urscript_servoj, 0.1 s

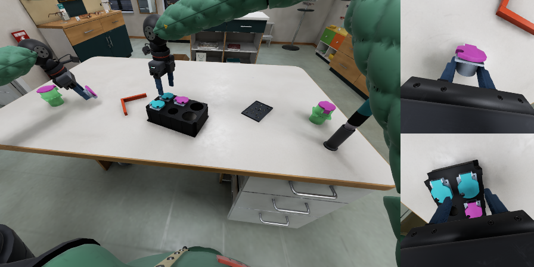R joints 119 3 -113 90 -59 70 3, 712 232 129, 0 1 -100, 96 -29 0, 72. L joints 70 83 -64 99 98 -81 -32, 705 643 67, 20 -23 -95, -73 -69 1, 42. Torso joints 451. Base. Camera 141 18 451, 69 8 -72, 12 -99 1
servoj([2.0744, 0.0456, -1.9797, 1.5633, -1.0368, 1.2170, 0.0454]) # right
rq_move(88) # right
servoj([1.2236, 1.4573, -1.1242, 1.7275, 1.7148, -1.4112, -0.5609]) # left
rq_move(157) # left
set_torso([0.451])
set_base([0.000, 0.000, 0.0000])

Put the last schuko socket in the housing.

servoj([2.1024, 0.1337, -1.9299, 1.6474, -1.0160, 1.1672, 0.0199]) # right
servoj([1.2416, 1.4512, -1.0986, 1.7726, 1.7681, -1.4526, -0.5675]) # left
rq_move(180) # left
set_torso([0.452])
set_base([0.000, 0.000, 0.0004])
